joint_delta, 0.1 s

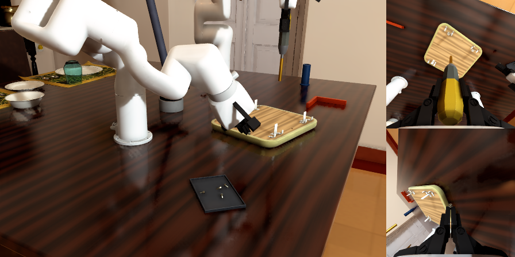R joints 69 -55 -91 152 -31 35 41, 429 -305 102, 17 59 -79, -52 -63 -58, 2. L joints 68 7 -29 89 3 85 54, 439 -2 356, 0 -1 -100, 26 -96 0, 31. Camera 766 -1201 454, -45 82 -35, 88 48 0

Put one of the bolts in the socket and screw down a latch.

R516434475517455475377498 L500525506471511506507469
